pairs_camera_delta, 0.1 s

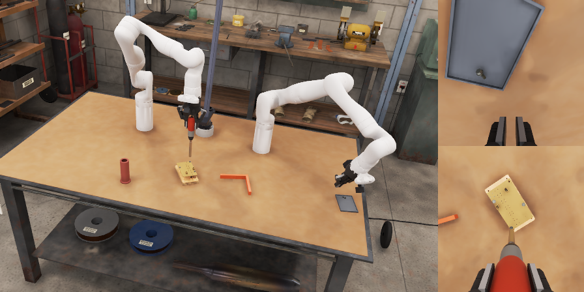R -124 -100 1832, -6 85 53, -97 -18 16, 34. L 540 166 1810, -29 52 80, -93 5 -37, 10. Camera 1125, 8 -85 -52

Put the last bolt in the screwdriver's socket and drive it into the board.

R: position x=+0 y=-1 z=+0 grip=-34 | L: position x=+26 y=+10 z=+1 rotation rx=+0.6 ry=-1.7 rz=-5.8
